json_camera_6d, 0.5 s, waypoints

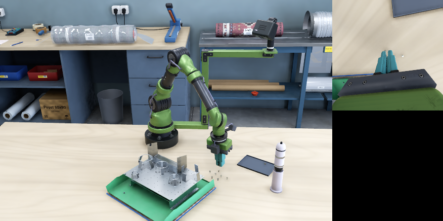R 231 221 1513, 12 84 52, 79 23 -56, 6. Camera 907, -4 -90 -42
{"arm": {"position": [0.231, 0.221, 1.513], "rotation": [0.595, -0.483, 0.643, 0.794, 0.230, -0.562], "gripper": 0.006}}

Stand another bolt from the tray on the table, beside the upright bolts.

{"arm": {"position": [0.179, 0.255, 1.519], "rotation": [0.594, -0.177, 0.785, 0.800, 0.227, -0.555], "gripper": 0.000}}
